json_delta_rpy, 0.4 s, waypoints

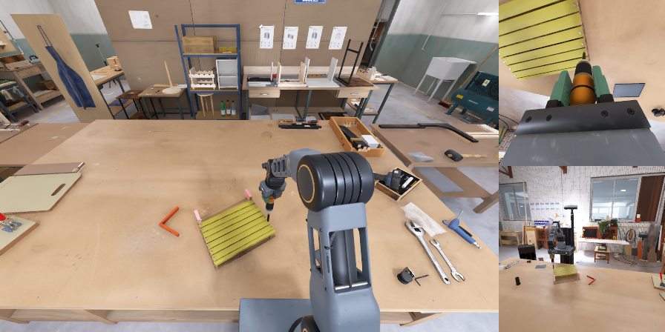R 542 84 1009, 14 8 -99, 46 -89 0, 35. Base. Camera 25 167 1620, 76 1 -65, 1 -100 0

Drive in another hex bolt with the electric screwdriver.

{"arm": {"position": {"x": 0.4, "y": -0.1, "z": -3.4}, "grip": 0.26}}
